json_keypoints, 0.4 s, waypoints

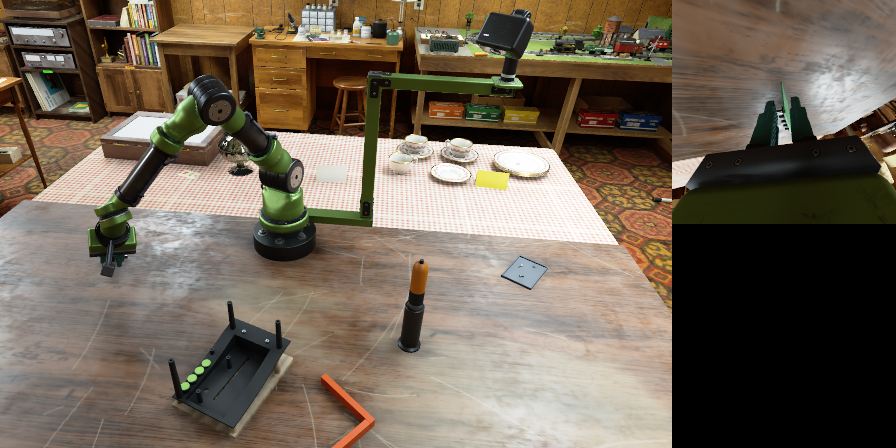R 197 -383 811, -33 -41 -85, 52 -83 19, 21. Camera 1036 231 1515, -83 -7 -55, -10 99 2
{"arm": {"points": [236.9, -333.8, 912.8, 186.4, -365.5, 806.7, 207.7, -399.5, 814.6]}}

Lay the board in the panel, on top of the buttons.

{"arm": {"points": [235.6, -334.3, 909.0, 185.1, -366.1, 802.8, 206.4, -400.1, 810.8]}}
